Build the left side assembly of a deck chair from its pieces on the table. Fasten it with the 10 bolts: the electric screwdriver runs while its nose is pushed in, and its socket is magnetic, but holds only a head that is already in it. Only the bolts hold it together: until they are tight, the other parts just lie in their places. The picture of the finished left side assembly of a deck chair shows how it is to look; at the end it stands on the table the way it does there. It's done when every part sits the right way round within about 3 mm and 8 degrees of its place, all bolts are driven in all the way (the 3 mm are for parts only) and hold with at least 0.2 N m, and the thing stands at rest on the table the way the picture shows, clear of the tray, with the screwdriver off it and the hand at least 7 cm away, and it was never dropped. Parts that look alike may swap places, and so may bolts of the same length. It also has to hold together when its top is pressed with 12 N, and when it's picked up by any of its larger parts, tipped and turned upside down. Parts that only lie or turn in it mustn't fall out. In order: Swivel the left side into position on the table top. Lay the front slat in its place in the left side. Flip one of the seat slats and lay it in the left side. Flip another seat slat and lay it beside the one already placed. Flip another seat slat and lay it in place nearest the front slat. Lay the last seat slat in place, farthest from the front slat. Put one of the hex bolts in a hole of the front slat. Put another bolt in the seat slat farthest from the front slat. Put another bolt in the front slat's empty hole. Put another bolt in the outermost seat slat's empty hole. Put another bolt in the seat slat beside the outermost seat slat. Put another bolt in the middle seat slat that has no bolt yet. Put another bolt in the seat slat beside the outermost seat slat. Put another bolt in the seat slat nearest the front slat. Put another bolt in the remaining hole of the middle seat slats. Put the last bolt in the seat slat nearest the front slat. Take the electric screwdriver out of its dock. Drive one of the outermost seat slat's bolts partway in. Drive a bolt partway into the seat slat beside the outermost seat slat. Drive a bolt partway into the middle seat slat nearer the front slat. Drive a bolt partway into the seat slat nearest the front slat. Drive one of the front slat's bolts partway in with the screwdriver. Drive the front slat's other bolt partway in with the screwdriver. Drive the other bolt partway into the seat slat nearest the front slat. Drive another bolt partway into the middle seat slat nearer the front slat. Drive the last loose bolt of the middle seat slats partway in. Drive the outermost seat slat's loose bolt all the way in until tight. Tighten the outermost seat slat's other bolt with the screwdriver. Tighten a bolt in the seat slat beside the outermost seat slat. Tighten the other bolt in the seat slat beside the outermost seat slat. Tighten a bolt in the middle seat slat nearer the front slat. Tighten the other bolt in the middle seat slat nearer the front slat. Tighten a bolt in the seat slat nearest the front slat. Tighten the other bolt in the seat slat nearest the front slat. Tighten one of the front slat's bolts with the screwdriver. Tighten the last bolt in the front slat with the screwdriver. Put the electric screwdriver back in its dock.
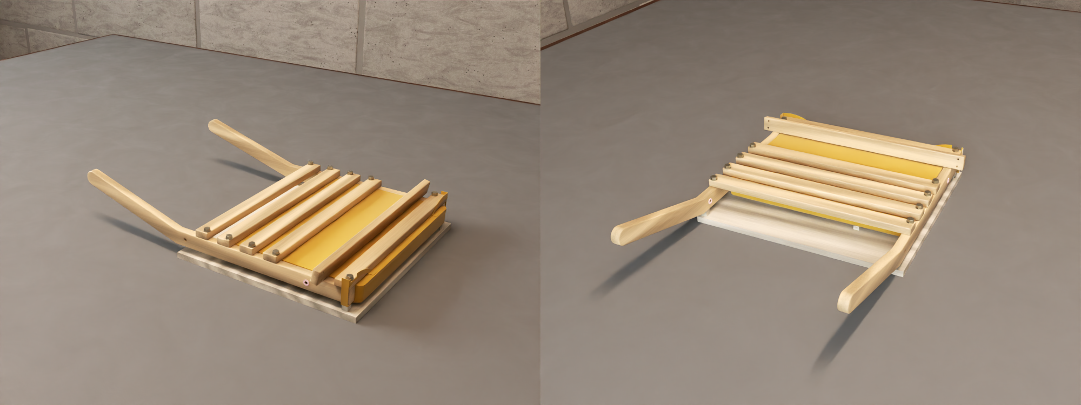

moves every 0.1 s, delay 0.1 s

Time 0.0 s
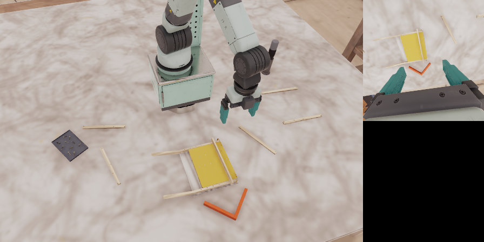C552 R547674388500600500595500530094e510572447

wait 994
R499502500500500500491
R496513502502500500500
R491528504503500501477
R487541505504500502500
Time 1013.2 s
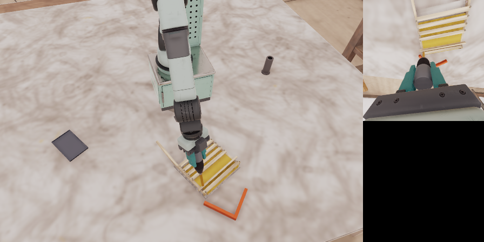C552 R514702362512599488574499568036e496584423

R497500503511501510500
R497501502508501507500
R499500501503500503500
hold
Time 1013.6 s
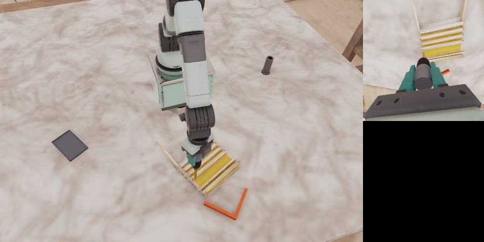C552 R513702363500600501574499567036e502586420

hold
hold
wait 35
R498501501
R496503502
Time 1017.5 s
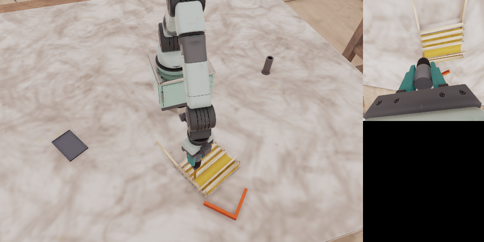C552 R513702363499600501574500567036e502586420

R495504503
R496504504
R498503502
R499503500
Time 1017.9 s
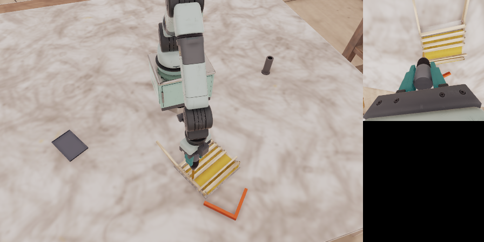C552 R511704364499600501574500567036e501587420

R500503500
R500502500
R501502500
R500502501
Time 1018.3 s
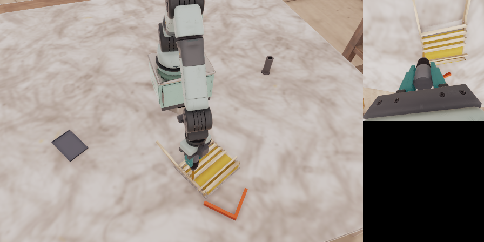C552 R511705364499600501574500567036e501587419

R500502500
R500504500
R500505500
hold
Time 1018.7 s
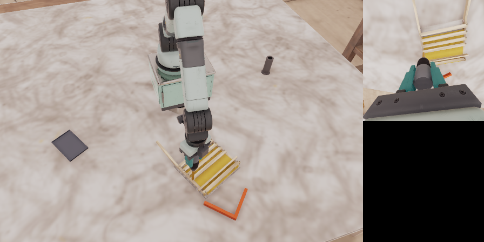C552 R511706364499600501574500567036e501588418

R500500501
R500497501
hold
R500499500
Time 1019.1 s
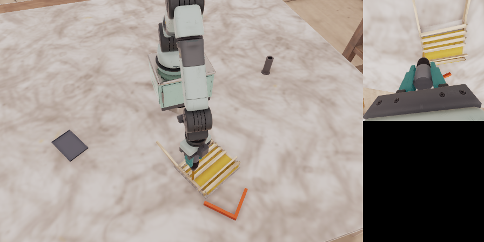C552 R511706364499600501574500567036e501587419

hold
hold
hold
hold
hold
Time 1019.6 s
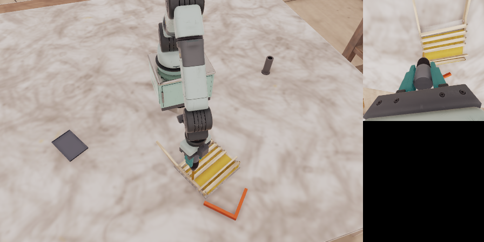C552 R511705364499600501574500567036e501587419

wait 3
R500500500
R500504501
R500507501
R500507500
R500504500
